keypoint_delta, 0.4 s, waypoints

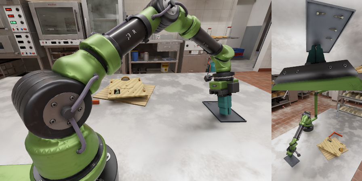R 349 290 415, 11 94 -33, 95 0 32, 6. Camera 314, -1 43 90, 100 1 0

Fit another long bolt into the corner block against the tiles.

R499507500505500502496500499
